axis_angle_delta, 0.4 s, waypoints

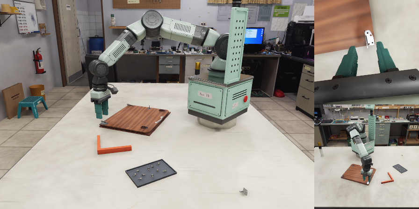R 354 449 62, 0 0 -100, -41 91 0, 40. Camera -596 1012 487, 67 -66 -33, -70 -72 1

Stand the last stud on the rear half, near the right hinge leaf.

position: -14.3 -0.6 2.4; rotation: 0.03 -0.06 1.00 7.0; gripper: 6.0
